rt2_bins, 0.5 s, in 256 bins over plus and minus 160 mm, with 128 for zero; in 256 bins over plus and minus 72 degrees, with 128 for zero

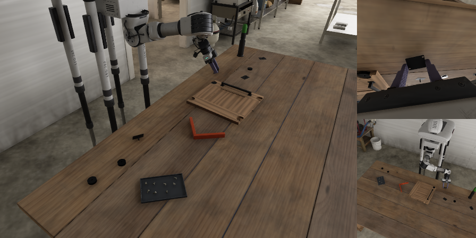R 534 357 24, 50 16 -85, -31 95 0, 45. Base. Camera 1105 -910 672, -45 66 -60, 83 56 0

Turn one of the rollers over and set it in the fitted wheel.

0 132 118 156 126 133 94 165 128 128 128
